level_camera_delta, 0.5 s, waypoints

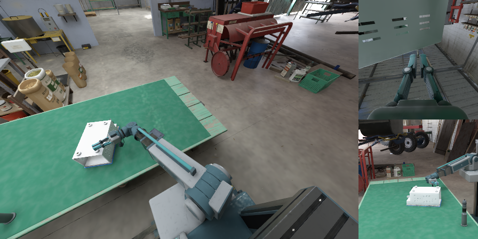R -485 631 329, -77 -7 -64, 64 0 -77, 6. Base. Head -28 50. Camera 806, 0 76 65, 100 0 0

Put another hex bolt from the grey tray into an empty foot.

R500507500500500500494 B500500500
